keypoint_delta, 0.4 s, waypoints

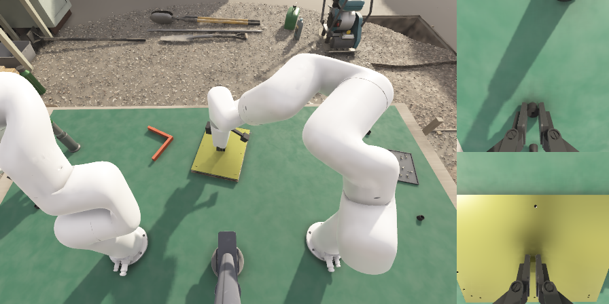R -27 747 518, 0 100 -1, -23 0 -97, 8. L -698 761 376, 0 100 0, 100 0 0, 17. Camera 795, 0 84 55, 100 0 0

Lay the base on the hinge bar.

R500503498504500522495500482 L499487500484499499516499500
